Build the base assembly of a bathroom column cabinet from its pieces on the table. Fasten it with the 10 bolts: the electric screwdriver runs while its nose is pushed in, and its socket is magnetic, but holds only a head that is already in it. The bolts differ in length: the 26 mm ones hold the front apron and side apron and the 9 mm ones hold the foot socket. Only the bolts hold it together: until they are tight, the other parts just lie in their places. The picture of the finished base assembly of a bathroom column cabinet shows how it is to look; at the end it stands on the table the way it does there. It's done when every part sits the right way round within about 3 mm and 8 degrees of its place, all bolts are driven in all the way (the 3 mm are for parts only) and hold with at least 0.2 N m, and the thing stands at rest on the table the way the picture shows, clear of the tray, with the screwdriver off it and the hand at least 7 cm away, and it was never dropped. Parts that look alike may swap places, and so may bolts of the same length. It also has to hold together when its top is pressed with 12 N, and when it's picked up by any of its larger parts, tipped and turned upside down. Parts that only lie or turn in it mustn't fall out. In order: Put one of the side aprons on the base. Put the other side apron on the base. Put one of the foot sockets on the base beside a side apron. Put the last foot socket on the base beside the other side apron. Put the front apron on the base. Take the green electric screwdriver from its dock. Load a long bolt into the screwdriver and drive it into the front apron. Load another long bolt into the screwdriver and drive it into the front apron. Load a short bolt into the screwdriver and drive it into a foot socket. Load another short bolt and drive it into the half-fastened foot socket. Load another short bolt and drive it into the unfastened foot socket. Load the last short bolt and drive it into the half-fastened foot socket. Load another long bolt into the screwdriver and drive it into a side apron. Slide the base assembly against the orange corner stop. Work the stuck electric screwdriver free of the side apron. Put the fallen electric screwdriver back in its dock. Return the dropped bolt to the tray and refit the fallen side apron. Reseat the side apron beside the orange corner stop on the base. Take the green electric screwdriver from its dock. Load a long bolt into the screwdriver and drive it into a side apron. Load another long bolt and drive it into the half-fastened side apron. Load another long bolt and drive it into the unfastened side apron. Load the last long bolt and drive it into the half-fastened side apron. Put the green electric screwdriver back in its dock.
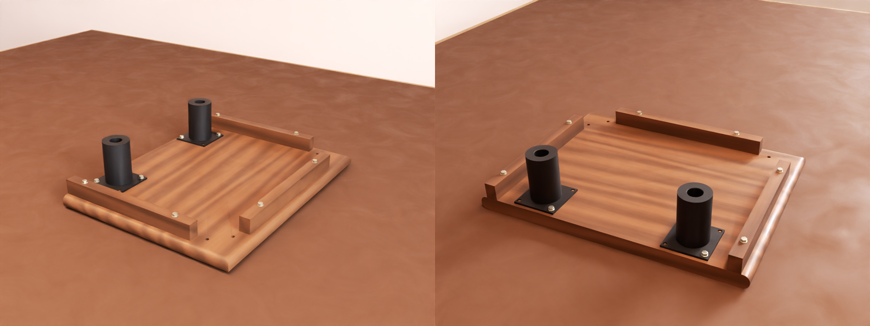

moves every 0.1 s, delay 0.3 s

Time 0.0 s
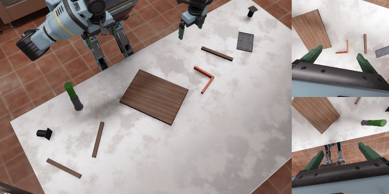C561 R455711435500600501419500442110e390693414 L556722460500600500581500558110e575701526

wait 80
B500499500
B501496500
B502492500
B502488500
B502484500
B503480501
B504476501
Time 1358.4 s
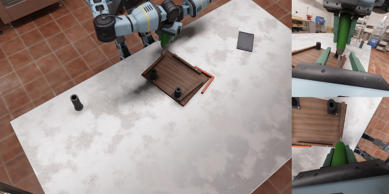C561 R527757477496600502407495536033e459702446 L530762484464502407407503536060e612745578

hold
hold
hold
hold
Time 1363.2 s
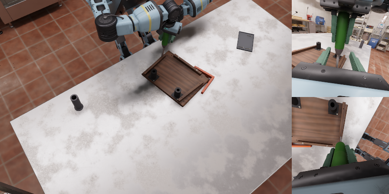C561 R529756477494600502407494536033e461701447 L530762484464502407407503536060e612745578

hold
hold
hold
hold
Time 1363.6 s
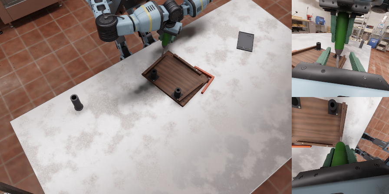C561 R529756477494600502407493536032e461701447 L530762484464502407407503536060e612745578

hold
hold
hold
hold
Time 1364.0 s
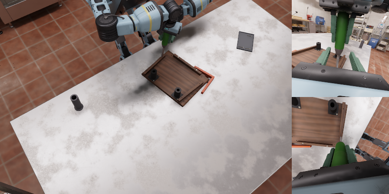C561 R529756477494600502407493536033e461701447 L530762484464502407407503536060e612745578

hold
hold
hold
hold
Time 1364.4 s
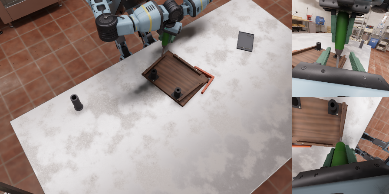C561 R529756477494600502407494536033e461701447 L530762484464502407407503536060e612745578

hold
hold
hold
hold
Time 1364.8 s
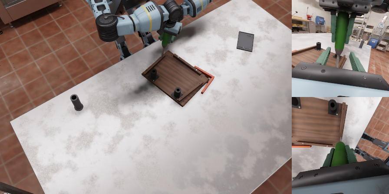C561 R529756477494600502407494536033e461701447 L530762484464502407407503536060e612745578

hold
R501501498499500498500
R501500499
hold
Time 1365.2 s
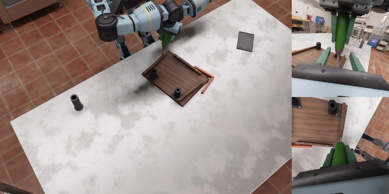C561 R529756477494600502407493536032e461701447 L530762484464502407407503536060e612745578

R501500499
hold
hold
hold
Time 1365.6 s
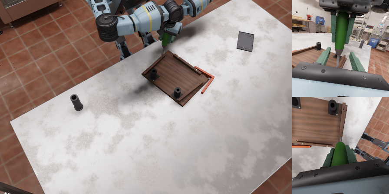C561 R529756477494600502407493536033e461702447 L530762484464502407407503536060e612745578

hold
hold
hold
hold
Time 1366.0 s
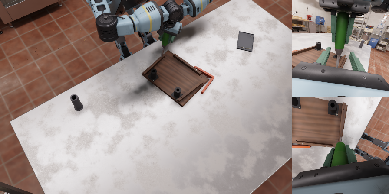C561 R529756477493600503407493536033e461702447 L530762484464502407407503536060e612745578

R501500499497500497500
hold
hold
hold
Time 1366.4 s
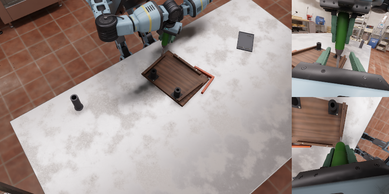C561 R529756477494600502407494536033e461702447 L530762484464502407407503536060e612745578

hold
hold
R501501499
hold
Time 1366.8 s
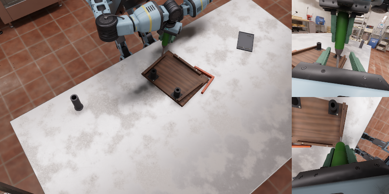C561 R529756477493600503407493536033e461702447 L530762484464502407407503536060e612745578

hold
hold
R501500499
L501500501
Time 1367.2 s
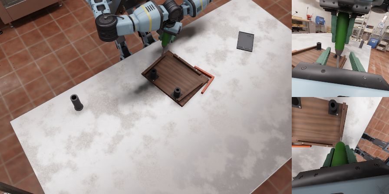C561 R529756477494600502407493536033e461701447 L530762484464502407407503536060e612745578

L502500505
L504502508500502498490
L507506507501510493500
L509509502502517488480
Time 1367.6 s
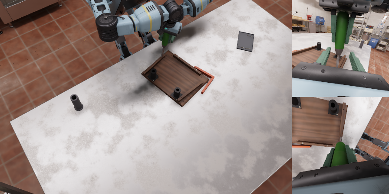C561 R529756477493600503407493536033e461701447 L530762484464502407407503536060e613745579

L509512495502521485500
L507514490503523484485
L508516487503523483500
L509516487503522483500e493515493
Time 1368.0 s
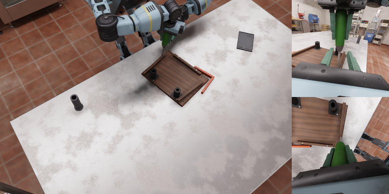C561 R529756477493600503407493536033e461701447 L533765486448509415416514552036e616739584

L510517488504522483487
R501502498 L509516488503525483500
R501501498 L510517488503526482493
L509517488504526481500
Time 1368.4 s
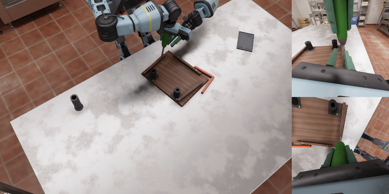C561 R529756477493600503407493536032e461702447 L537771481427528437444529578014e614743580

L507517489503524482500
L504518490503519486500
L501517492502513490500
L497515494501509493500
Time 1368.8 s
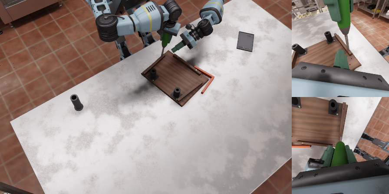C561 R529756477493600503407492536033e461702447 L541779476420552470487535593000e608740563

L495514496501506495500
L495513497501503497500e493499490
L495512498
L495509498500501499500
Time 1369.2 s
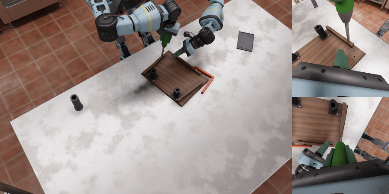C561 R529756477493600503407493536033e461702447 L541786472424563486510533594000e602739553

R502500498 L496506499
hold
hold
L500500500
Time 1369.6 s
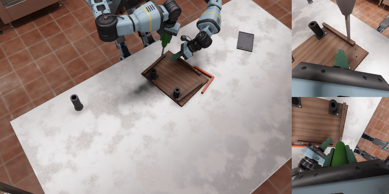C561 R529756477494600502407494536033e461702447 L539790472425565489513532594000e600740550

hold
hold
hold
hold
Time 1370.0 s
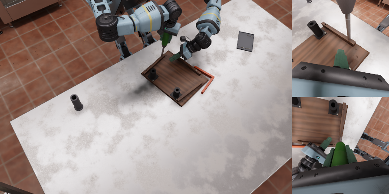C561 R529756477493600503407493536033e461702447 L539791472425565489513532594000e600740550

hold
R502501498
hold
R501501499
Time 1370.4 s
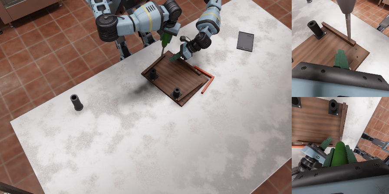C561 R529756477493600503407493536033e461702447 L539791472425565489513532594000e600740550

hold
hold
R502501497
R502501498
